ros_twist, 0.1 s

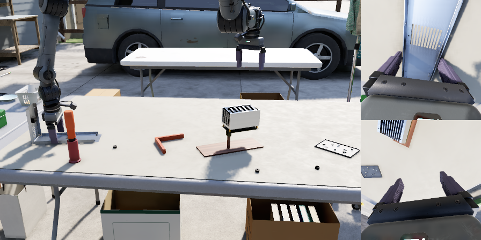R 581 -87 305, 0 0 -100, 0 100 0, 94. L 11 553 24, 9 7 -99, -77 -62 -11, 94. Base. Camera -823 -770 642, 74 57 -36, 60 -80 -2

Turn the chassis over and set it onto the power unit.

right_twist: {linear: {x: 0.000, y: 0.000, z: 0.000}, angular: {x: 0.00, y: 0.00, z: 0.00}}
right_gripper: {position: 0.094}
left_twist: {linear: {x: 0.002, y: 0.003, z: -0.007}, angular: {x: -0.07, y: 0.06, z: 0.00}}
left_gripper: {position: 0.094}
cmd_vel: {linear: {x: 0.000, y: 0.000}, angular: {z: 0.00}}
